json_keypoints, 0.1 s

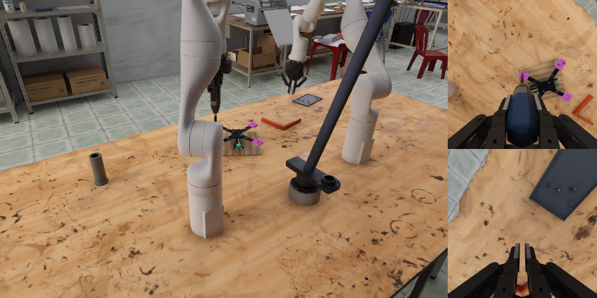R 550 -457 855, -4 15 -99, -74 -67 -7, 8. L 376 98 1010, 0 1 -100, 65 -76 -1, 34. Camera -542 664 1433, 72 -47 -52, -55 -84 0
{"right": {"points": [554.8, -474.3, 973.4, 560.8, -447.1, 855.8, 540.2, -466.0, 853.7]}, "left": {"points": [376.1, 96.2, 1130.0, 393.8, 77.3, 1009.8, 358.7, 118.1, 1010.3]}}

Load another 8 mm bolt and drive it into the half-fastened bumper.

{"right": {"points": [565.8, -506.2, 963.5, 576.4, -490.0, 844.2, 551.0, -503.9, 843.6]}, "left": {"points": [376.1, 96.2, 1131.0, 390.6, 81.0, 1010.9, 361.9, 114.4, 1011.3]}}
